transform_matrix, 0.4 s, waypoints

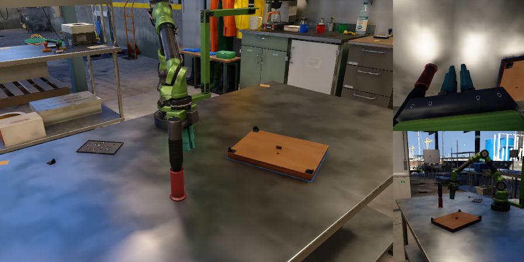R 385 -212 102, 14 4 -99, -30 95 0, 14. Camera 1079 -730 534, -71 57 -40, 63 78 -2
matrix: -0.942 -0.304 0.142 0.385 -0.302 0.953 0.041 -0.212 -0.148 -0.005 -0.989 0.102; gripper: 0.014

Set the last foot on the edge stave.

matrix: -0.948 -0.299 0.106 0.280 -0.298 0.954 0.030 -0.311 -0.110 -0.003 -0.994 0.105
